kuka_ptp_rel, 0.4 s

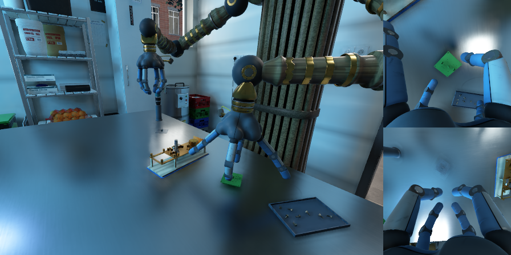R joints 72 62 -95 118 63 -99 7, 561 -335 239, 0 0 -100, 78 62 0, 40, tips 0 -29 179, 30 0 179, 0 30 179, -30 1 179. L joints 65 49 -109 107 46 -85 79, 549 209 58, 2 -5 -100, -87 -49 0, 90, tips 0 58 179, 142 0 161, 0 -52 179, -146 0 157. Torso joints 472. Base. Camera 945 519 345, -57 -76 -32, -80 60 1

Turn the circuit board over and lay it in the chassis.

R: GRIP(40.1)
L: PTP_REL {A1 0.42, A2 -0.98, A3 -0.28, A4 -0.70, A5 -1.00, A6 0.35, A7 1.58}
L: GRIP(79.7)
L: SET_thumb({thumb_x 0.0, thumb_y -3.2, thumb_z 0.7})
L: SET_index({index_x 0.6, index_y 0.0, index_z 0.2})
L: SET_middle({middle_x 0.0, middle_y -7.3, middle_z 1.9})
L: SET_ring({ring_x -0.7, ring_y 0.0, ring_z -0.7})
